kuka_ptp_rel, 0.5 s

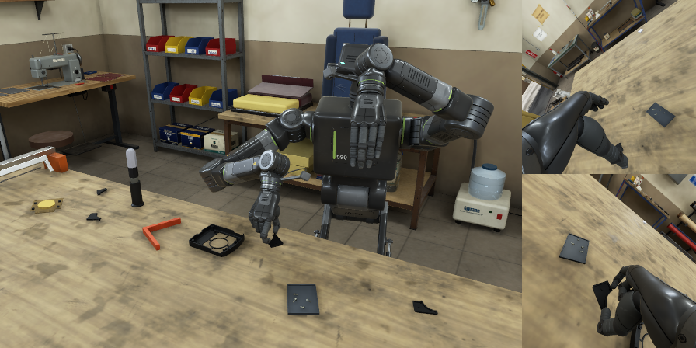R joints 58 48 -46 127 41 -95 66, 485 -195 74, 1 9 -100, 99 -13 0, 25, tips 16 19 107, 17 74 108, 6 45 63, -10 43 56, -22 42 51. L joints 124 16 -72 79 -105 102 -121, 552 35 382, 0 0 -100, -100 0 0, 96, tips 15 12 123, 21 -106 124, 4 -106 125, -13 -107 122, -28 -104 102. Torso joints 180. Base. Camera 1535 84 734, -88 -26 -39, -28 96 -2

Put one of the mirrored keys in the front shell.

R: PTP_REL {A1 -1.92, A2 4.44, A3 1.42, A4 0.76, A5 -2.56, A6 -4.68, A7 9.77}
R: GRIP(9.5)
